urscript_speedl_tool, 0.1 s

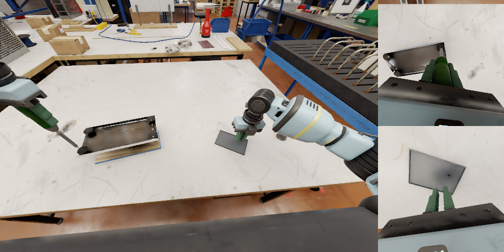R 233 479 333, -7 100 -5, 100 7 5, 12. L -419 269 253, 0 100 0, -99 0 14, 30. Base. Camera 541, 0 76 65, 100 0 0

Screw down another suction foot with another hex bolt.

speedl(in_tool([0.001, 0.064, 0.005, -0.20, 0.08, -0.92]), a=5) # right
rq_move(227) # right
speedl(in_tool([0.000, 0.000, 0.000, 0.00, 0.00, 0.00]), a=5) # left
rq_move(253) # left
set_base([0.000, 0.000, 0.00])
